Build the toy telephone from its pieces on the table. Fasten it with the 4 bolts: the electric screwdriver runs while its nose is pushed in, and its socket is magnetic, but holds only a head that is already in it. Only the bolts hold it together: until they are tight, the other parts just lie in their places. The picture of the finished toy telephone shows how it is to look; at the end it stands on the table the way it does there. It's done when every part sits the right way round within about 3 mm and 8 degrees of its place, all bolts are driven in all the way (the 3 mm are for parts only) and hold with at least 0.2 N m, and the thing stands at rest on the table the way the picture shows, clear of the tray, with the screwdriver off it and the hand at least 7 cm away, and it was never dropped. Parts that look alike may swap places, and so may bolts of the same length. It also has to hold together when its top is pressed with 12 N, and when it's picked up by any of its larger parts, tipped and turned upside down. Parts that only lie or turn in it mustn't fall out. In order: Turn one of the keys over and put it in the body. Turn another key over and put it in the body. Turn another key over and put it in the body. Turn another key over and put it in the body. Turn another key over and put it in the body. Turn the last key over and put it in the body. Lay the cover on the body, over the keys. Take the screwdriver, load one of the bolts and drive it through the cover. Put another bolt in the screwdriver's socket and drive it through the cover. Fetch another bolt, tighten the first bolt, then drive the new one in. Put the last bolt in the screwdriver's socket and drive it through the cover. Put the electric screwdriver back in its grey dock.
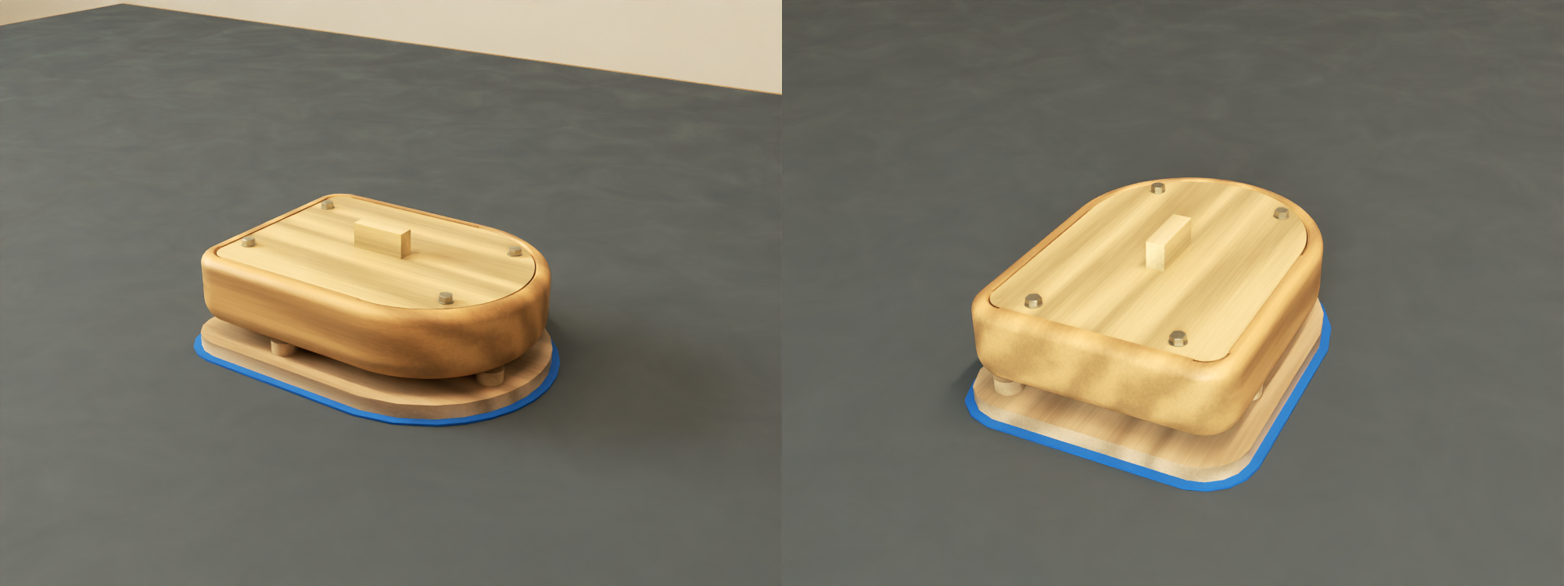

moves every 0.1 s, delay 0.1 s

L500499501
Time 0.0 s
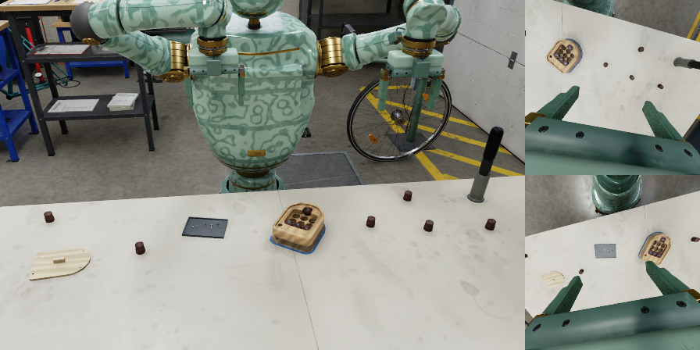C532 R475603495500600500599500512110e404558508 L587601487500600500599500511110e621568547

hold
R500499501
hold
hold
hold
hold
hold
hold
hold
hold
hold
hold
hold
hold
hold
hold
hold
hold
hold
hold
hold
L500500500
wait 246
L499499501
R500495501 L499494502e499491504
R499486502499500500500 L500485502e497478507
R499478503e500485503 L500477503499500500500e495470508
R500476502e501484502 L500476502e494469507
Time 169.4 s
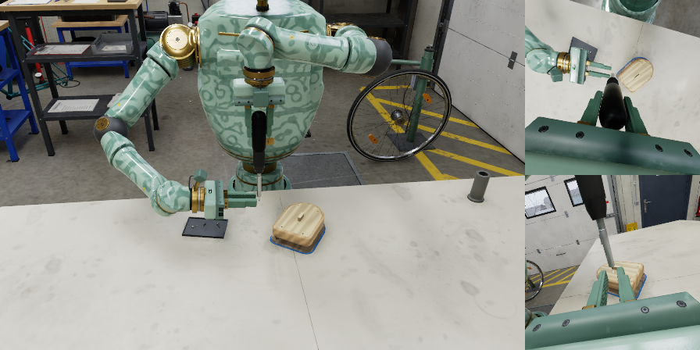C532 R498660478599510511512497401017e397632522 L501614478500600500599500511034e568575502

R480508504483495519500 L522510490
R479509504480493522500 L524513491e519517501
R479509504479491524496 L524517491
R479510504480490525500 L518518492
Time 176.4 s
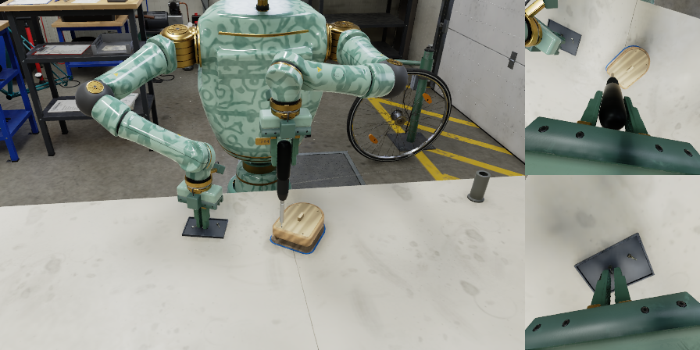C532 R462687483501600500594499466008e399602502 L516630471500600500599500511034e579589503

R499502501 L499501501
R499501500 L500501501
hold
hold
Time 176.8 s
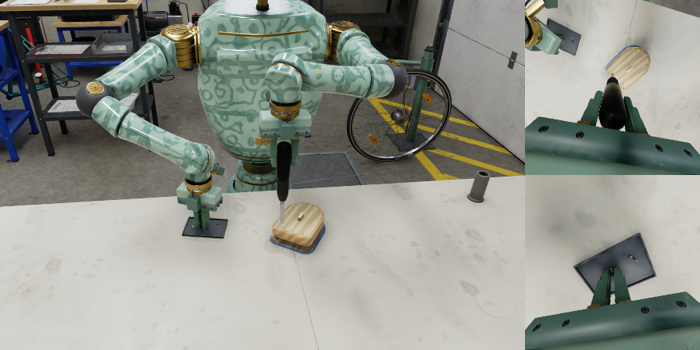C532 R462688483501600500594499466008e399602503 L516630471500600500599500511034e579589503

R500500500500500500497
hold
hold
R500500500500500500497
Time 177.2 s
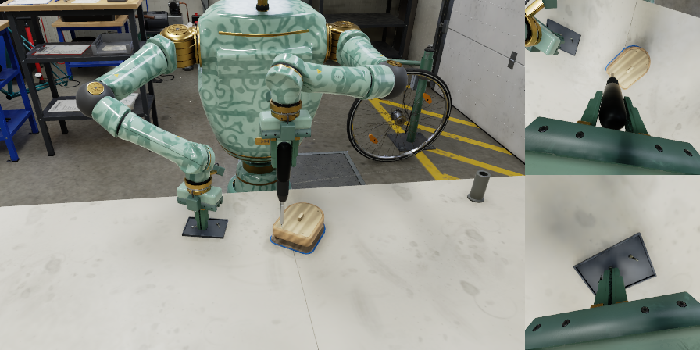C532 R462688483501600500594499466002e399602503 L516631471500600500599500511034e579590503

hold
hold
R500500501499500500505
hold
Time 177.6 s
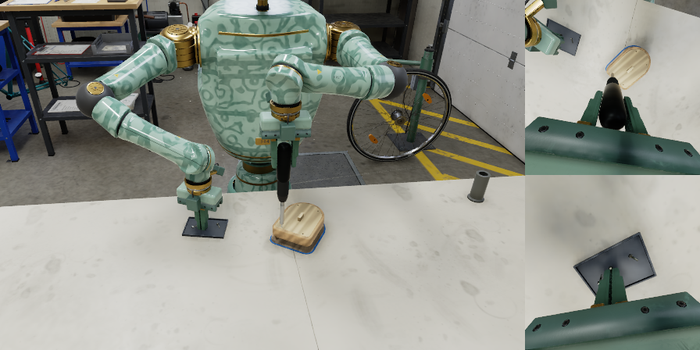C532 R462688483501600500594500466002e399602503 L516631471500600500599500511034e579590503

hold
hold
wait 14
L499500501
L499501500
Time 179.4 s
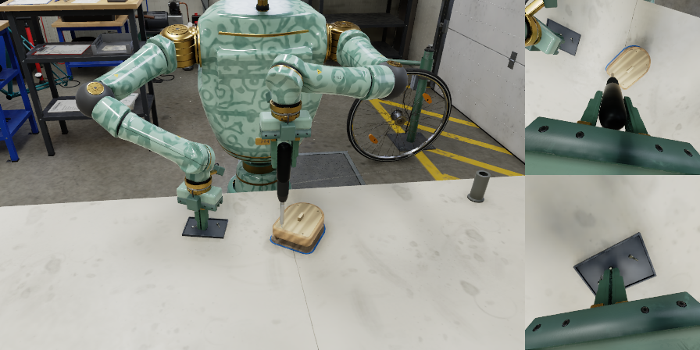C532 R462688483501600499594499466002e399602503 L516631471500600500599500511034e579590503

L500502500
L500502501
L500501501
hold
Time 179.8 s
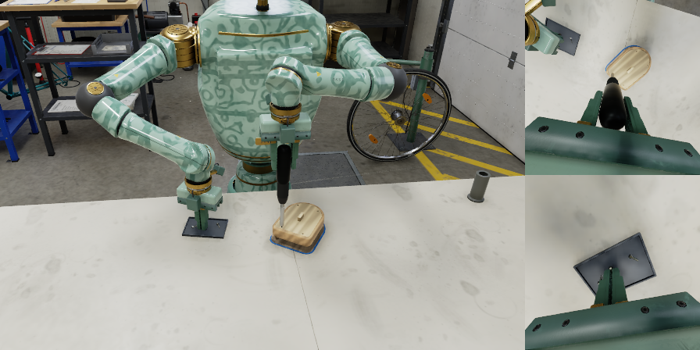C532 R462688483500600499594499466002e399602503 L516632471500600500599500511034e579590503

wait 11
R500499500 L500501500
R500496500 L500502500
R502490500501501499500 L500503500
R504486500501502497500 L500503501
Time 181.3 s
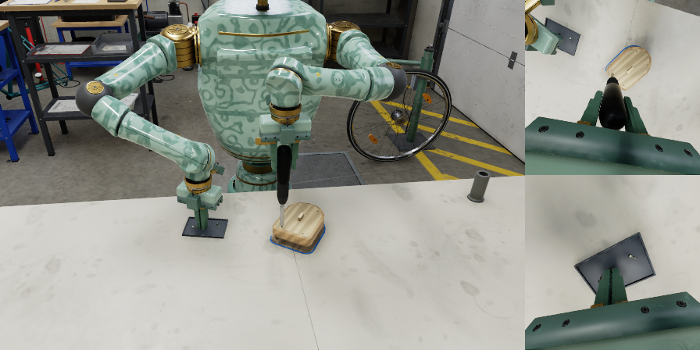C532 R462687483501600499594499466002e399602503 L516633471500600500599500511034e579591503

R507484499502506492500 L500503501
R511484499504510486500
R516486499506514481500
R520489499508517477500
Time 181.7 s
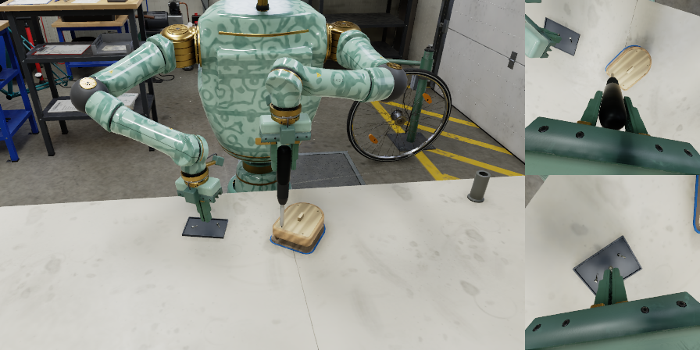C532 R466680483516599503588487455002e395601505 L516633471500600500599500511034e579591504

R522491498510518474500
R522491497511518474500 L500502500
R522490497513518474500
R522489498515517473500
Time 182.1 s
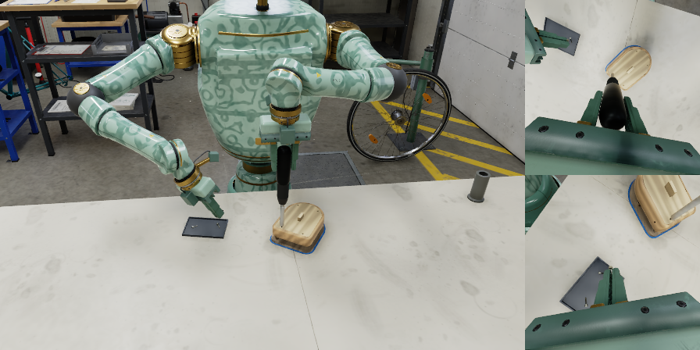C532 R476676482553584509564468430002e389607513 L516633471500600500599500511034e579591503

R521489497517516474500
R520489496518514474500
R521488497519512474500
R521487498521511474500
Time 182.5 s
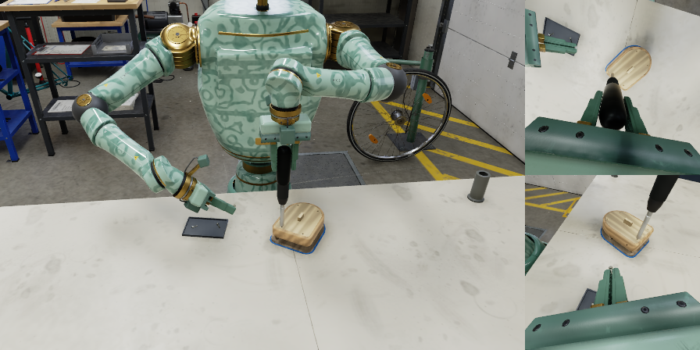C532 R485671481583555512533471410002e388616519 L516633471500600500599500511034e579591503

R520487498521509476500
R521488498519507478500
R521490498516505481500
R520492500512503486500
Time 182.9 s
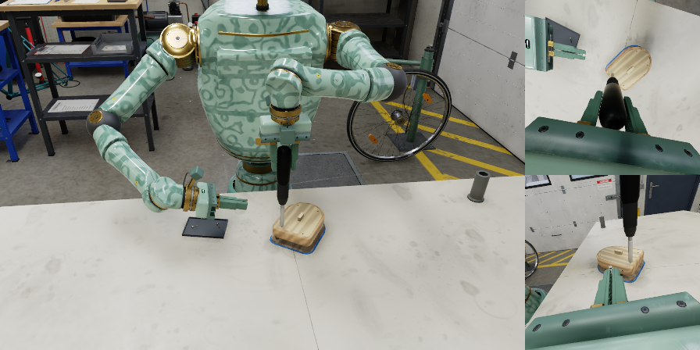C532 R494666480597519513514492401002e393629522 L516633471500600500599500511034e579591503

R517495501507502492500
R513498502
R507500502501501499500
R503500502
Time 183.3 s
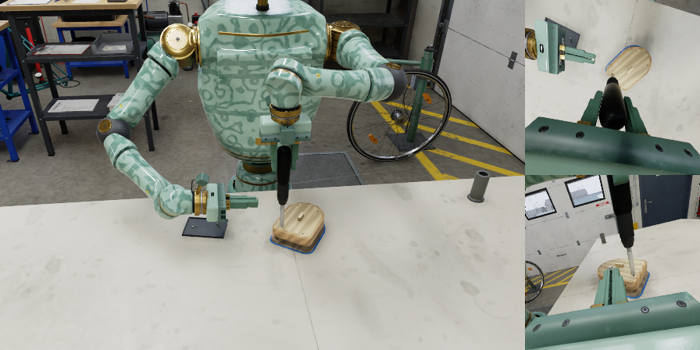C532 R501664480599507511511500401002e399635523 L516633471500600500599500511034e579591503

hold
R500500500
hold
hold
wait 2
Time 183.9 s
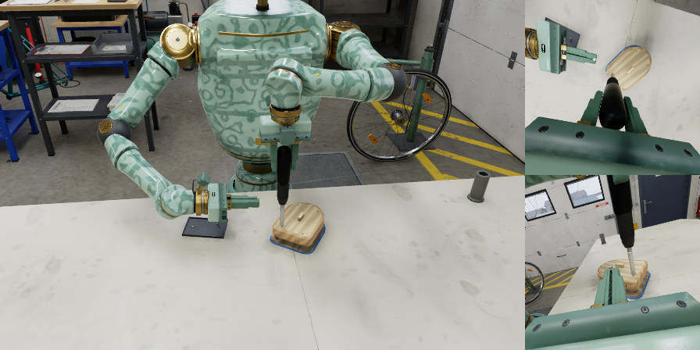C532 R501664480599507511511500401002e399635523 L516633471500600500599500511034e579591503

hold
hold
hold
hold
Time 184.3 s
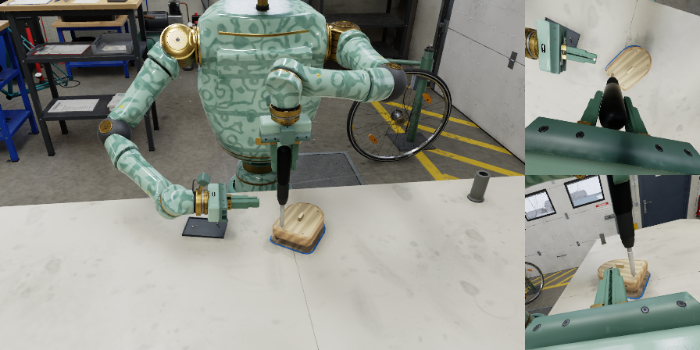C532 R501664480599507511511500401002e399635523 L516633471500600500599500511034e579591503

hold
L500502501
hold
L500503500
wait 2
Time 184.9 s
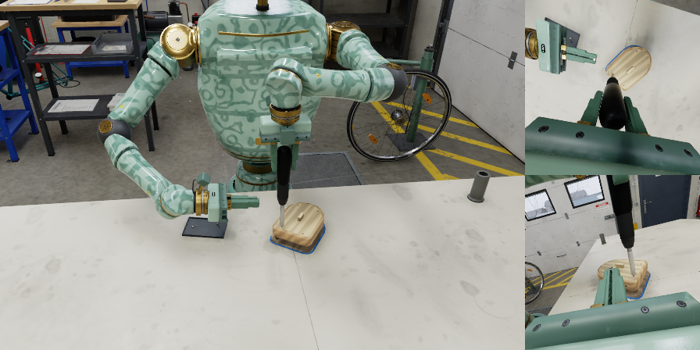C532 R501664480599507511511500401002e399635523 L516633471500600500599500511034e579591504

hold
hold
hold
hold
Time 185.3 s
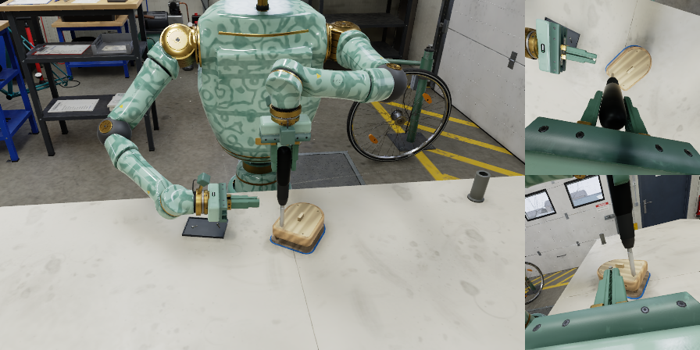C532 R501664480599507511511500401002e399635523 L516633471500600500599500511034e579591504

hold
hold
hold
hold
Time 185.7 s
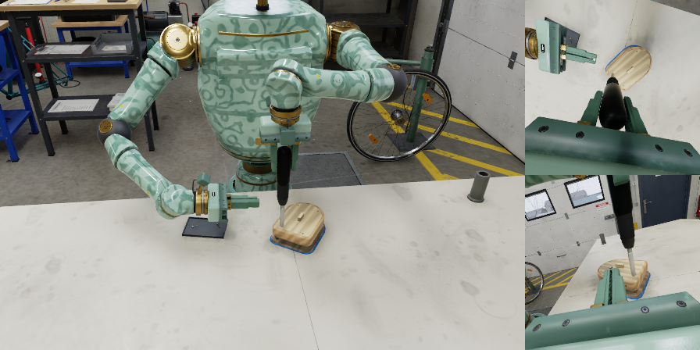C532 R501664480599507511511500401002e399635523 L516633471500600500599500511034e579591504

hold
hold
hold
hold
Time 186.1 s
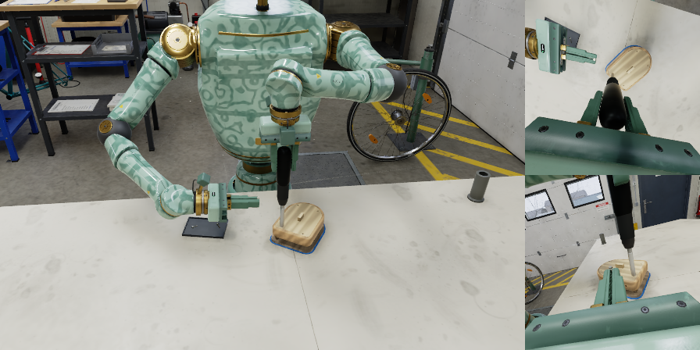C532 R501664480599507511511500401002e399635523 L516633471500600500599500511034e579591504

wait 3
L500500500
L500487500
L500471500e498482499
L500472500
hold
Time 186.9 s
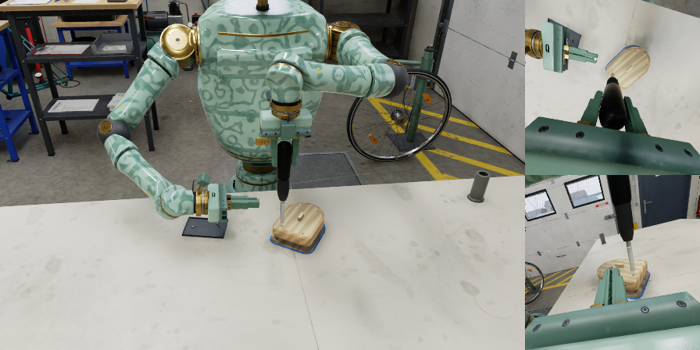C532 R501664480599507511511500401002e399635523 L516628471500600500599500511034e579587503

hold
hold
hold
hold
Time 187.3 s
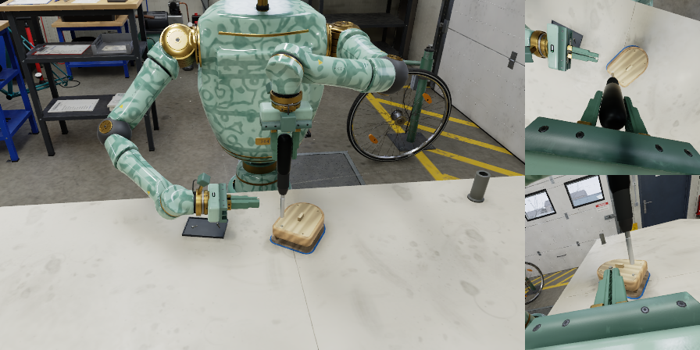C532 R501664480599507511511500401002e399635523 L516625471500600500599500511034e579586503

hold
hold
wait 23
L499496501
L499492502
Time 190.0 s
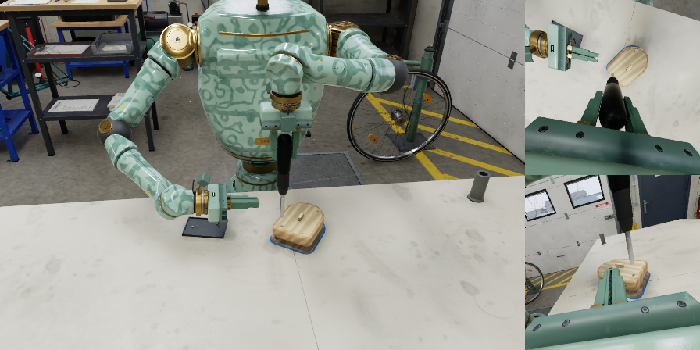C532 R501664480599507511511500401002e399635523 L516625471500600500599500511034e579586503

L496486503
L491481504
L485478507
L480479511
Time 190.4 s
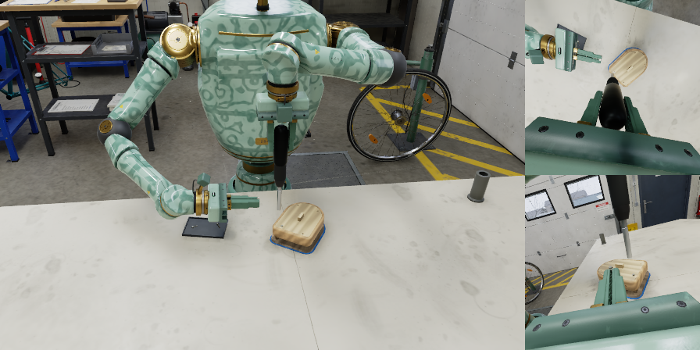C532 R501664480599507511511500401002e399635523 L513619472500600500599500511034e577581503

L478485513
L478492512
L482497508
L488498506
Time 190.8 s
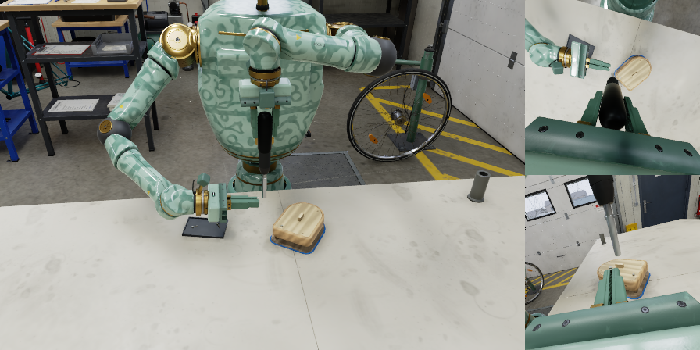C532 R501664480599507511511500401002e399635523 L503614477500600500599500511034e570575503

L494498504e495503499
L498498502
hold
hold
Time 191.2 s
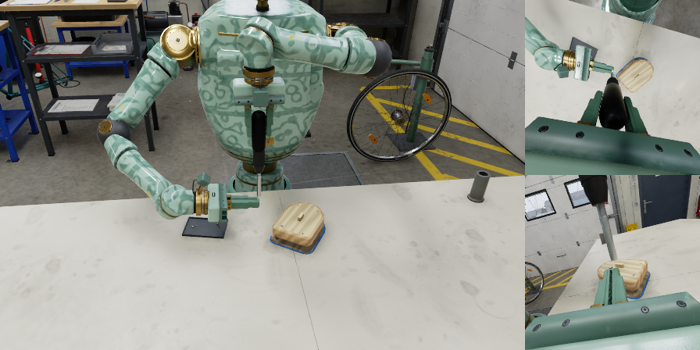C532 R501664480599507511511500401002e399636523 L501614478500600500599500511034e567575502

hold
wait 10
R501498499
R501496497
R501495496
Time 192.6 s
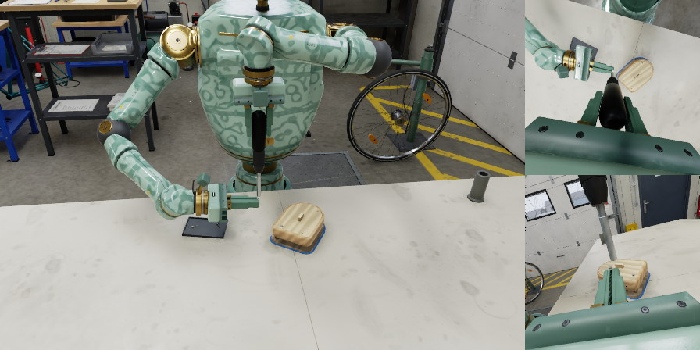C532 R501664480599507511511500401002e399635523 L501614478500600500599500511034e567575502

R501495496
R501494498
R501494500
R500495500
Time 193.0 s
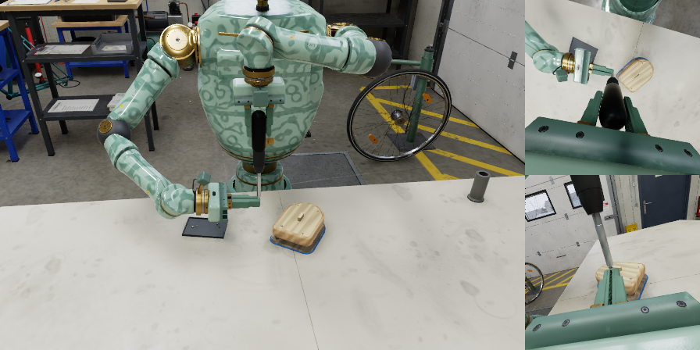C532 R502662478599507511511500401002e399635522 L501614478500600500599500511034e567575502

R500495501
R500494501 L500500501
R500493501
R500493500
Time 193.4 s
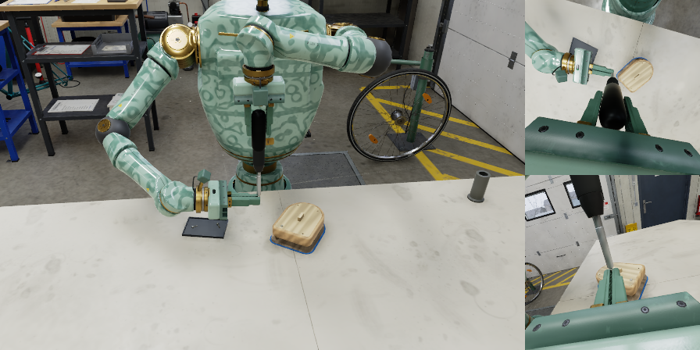C532 R502660478599508511511500401002e399634521 L501613478500600500599500511034e567575502

R500495500500500499505
R501496501
hold
hold
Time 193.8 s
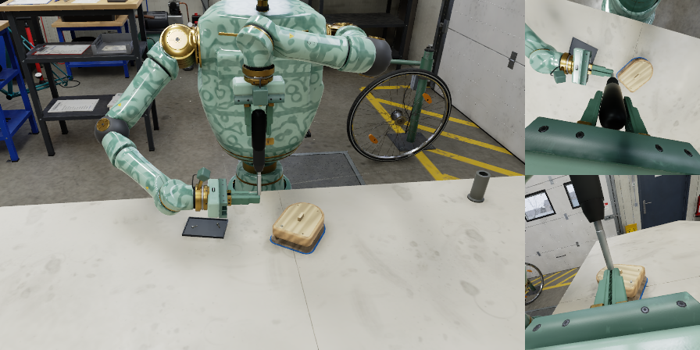C532 R502659478599508511511500401002e398633521 L501613478500600500599500511034e567575502

hold
R500499500
R500500500
R500501501
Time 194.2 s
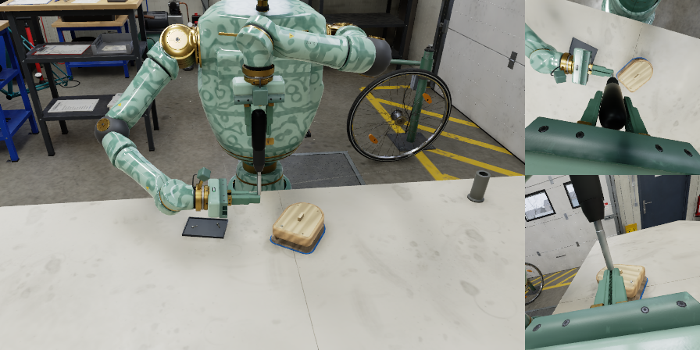C532 R502659478599508511511500401002e398634521 L501613478500600500599500511034e567575502

hold
R500500501
hold
hold
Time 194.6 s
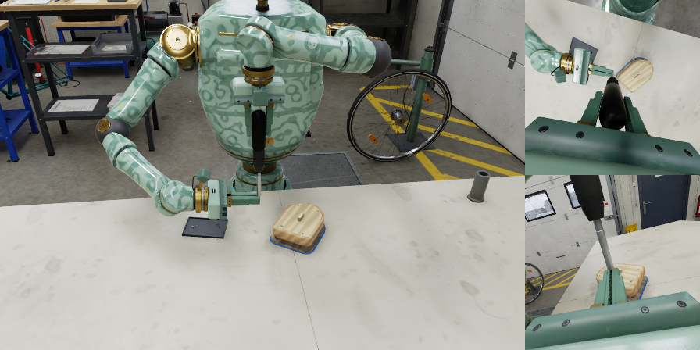C532 R502660478599507511511500401002e399634522 L501614478500600500599500511034e567575502

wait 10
R500499501500500500515
hold
hold
hold
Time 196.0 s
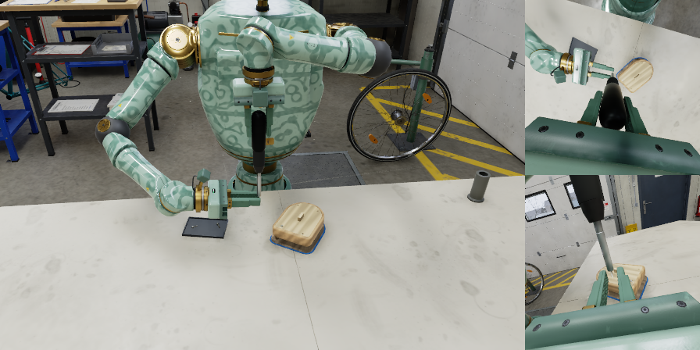C532 R502660478599507511511500401017e399634522 L501614478500600500599500511034e567575502

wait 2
R499500500
R496500500
R491500500502500502500 L502499501
R487500500506501504500 L506500503
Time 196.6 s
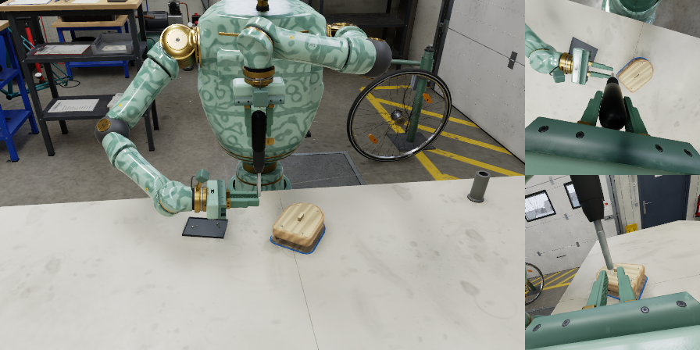C532 R500660478599508511511501401017e398634522 L501614478500600500599500511034e567575502

R485502501511503508500 L513501504
R484504501516504512500 L521502505
R485505502520505515500e484473495 L528504507
R486505503523506518500 L534505508
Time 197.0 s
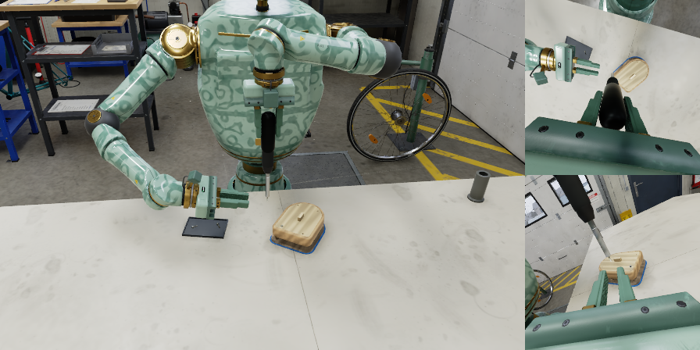C532 R493661478598520509504522402017e393628522 L508615480500600500599500511034e573576503

R487505504525508519496 L537505509
R487506504525510518500 L537505509e535509510
R486507504523512518496 L536506509
R486506504523513519500 L534507509
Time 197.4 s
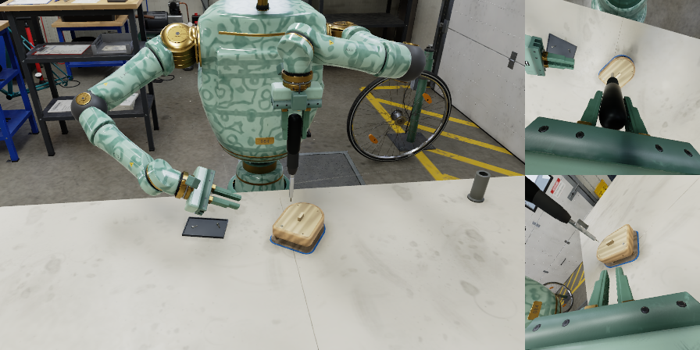C532 R487664479590544508481554418008e387615519 L524618483500600499599500511034e589579506

R486506503523515519500 L531509508
R486506503521516518500 L526510506
R486505503520517518500 L520511505
R486505503519519518500 L515511504
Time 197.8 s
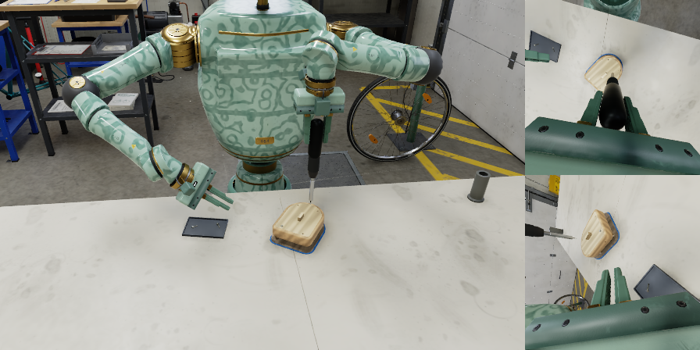C532 R481667481576565506448567447008e385603516 L537623486500600500599500511034e602583512

R486505504518520518500 L511510503e509513505
R485505504517521518500 L507506502
R485505503515523518500 L504503501
R485504503514524518500
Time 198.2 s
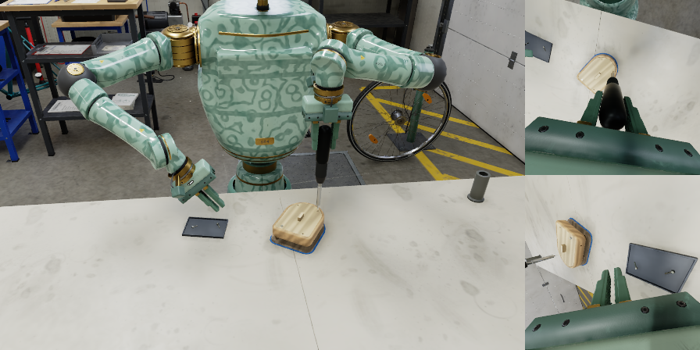C532 R475670482558582504419558486008e386594512 L541628487500600500599500511034e606588515

R485504504513525517500
R484505504511526517500
R485505503509526517500
R486504503508526517500e512489489
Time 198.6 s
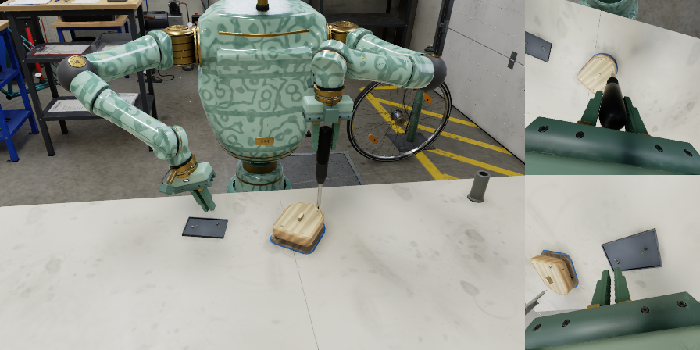C532 R468672483536593502410534528008e388589510 L541628487500600500599500511034e606588515

R486503504506527517500
R486503504504527517500
R487506504503525515500
R489510504502520512500
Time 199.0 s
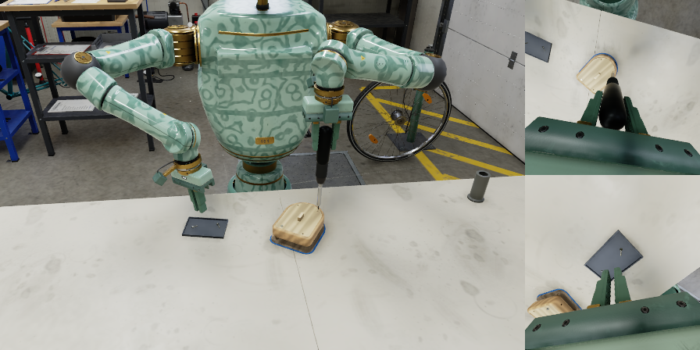C532 R461674484512599500424509565008e393585505 L541628487500600500599500511034e606588515

R492513503501514509500
R496515502501509505500
R498514501501504503500
R499509501500501501500
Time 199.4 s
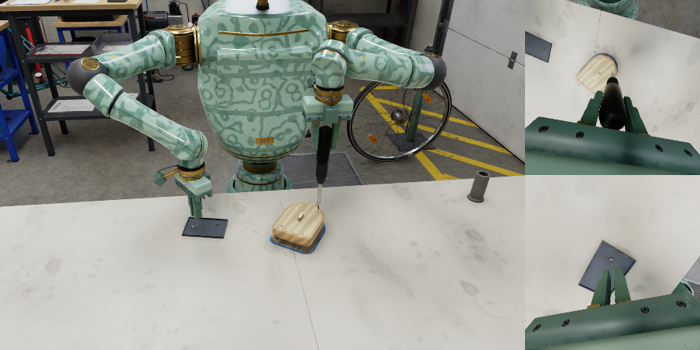C532 R458680485500600500438500578008e398587502 L541628487500600500599500511034e606588515

R500505501
R500502501
hold
hold
hold
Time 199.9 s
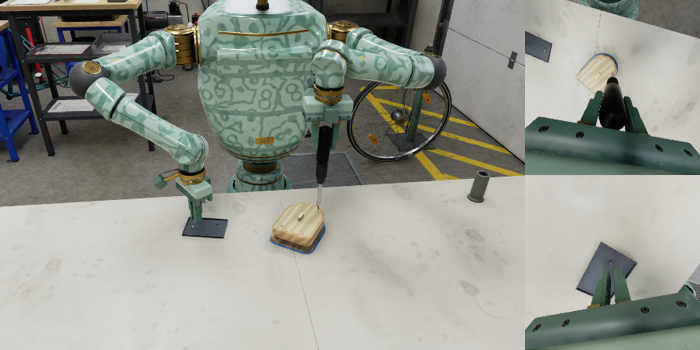C532 R458682485500600500438500578008e399589501 L541628487500600500599500511034e606588515

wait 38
R500501500 L500499502
R500505500500501500500 L500500502
R500508500500502500500 L500501502
R500508500500502500500e503503497 L500502502
R500507500 L500502502
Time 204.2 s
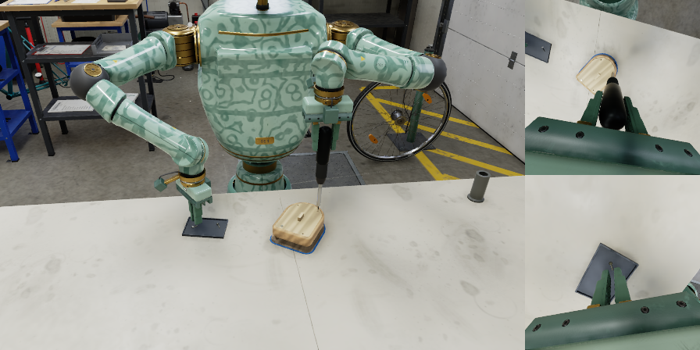C532 R458684485500600501439500579008e399591501 L541628488500600500599500511034e607589515

R500506500 L500501501
R499504501 L500501501
R499503501 L500502501
R500503501 L500501501
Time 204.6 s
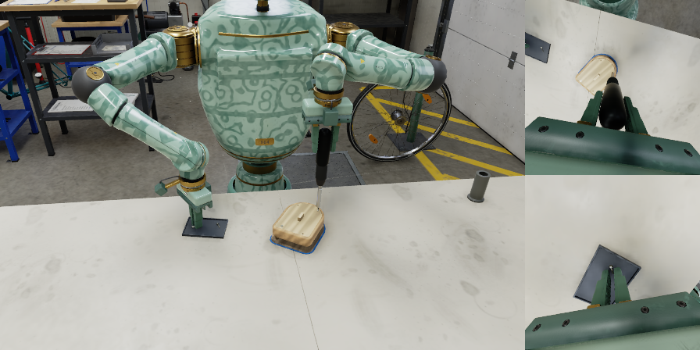C532 R458687485500600501440500580008e400592500 L541630488500600500599500511034e607590515

L500500500
R500501501
L500499501
R500501501500500500497
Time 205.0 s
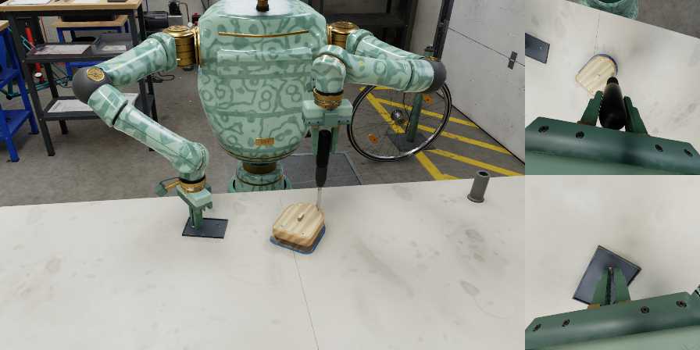C532 R458688485500600500440500580008e400593500 L541631488500600500599500511034e607590515

hold
hold
R500501501500500500497
hold
